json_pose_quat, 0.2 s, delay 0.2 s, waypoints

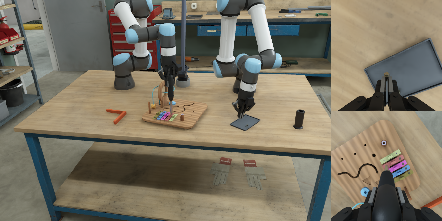R 495 10 223, 2 1 -100, 74 -68 1, 30. L 515 389 62, -3 -14 -99, -48 87 -11, 2. Camera 1915 318 796, -87 -21 -46, -21 98 -5
{"right": {"position": [0.495, 0.010, 0.223], "rotation": [0.001, 0.915, 0.403, 0.008], "gripper": 0.030}, "left": {"position": [0.515, 0.389, 0.062], "rotation": [0.033, 0.247, -0.966, 0.063], "gripper": 0.002}}

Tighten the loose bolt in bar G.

{"right": {"position": [0.528, 0.001, 0.242], "gripper": 0.021}, "left": {"position": [0.490, 0.343, 0.073], "rotation": [0.162, 0.378, -0.881, 0.235], "gripper": 0.000}}
